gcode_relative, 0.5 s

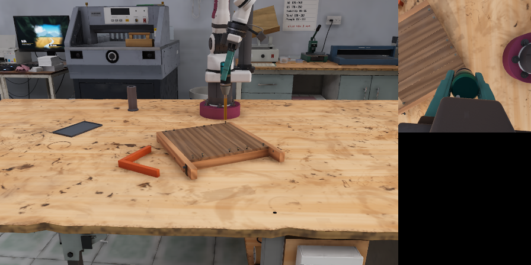R 233 10 201, -4 -24 -97, -98 17 0, 35. Camera 1349 -32 384, -94 -4 -33, -4 100 -1

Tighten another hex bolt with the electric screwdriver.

G91 G1 X0.2 Y0.4 Z-9.0 A0.0 B0.0 C0.0 S25.4
